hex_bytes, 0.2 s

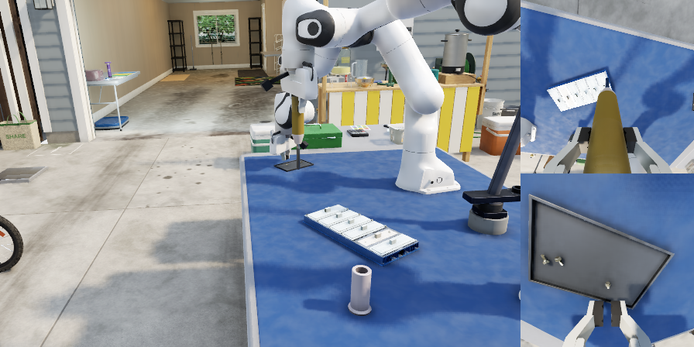R 95 522 1731, 0 100 0, -58 0 -82, 8. L 101 204 1160, -1 100 0, -26 -1 96, 35. Camera 1322, -1 33 95, 100 3 0

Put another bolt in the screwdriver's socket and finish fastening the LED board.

7E380C8717EB81270CE33800800800800800800B12
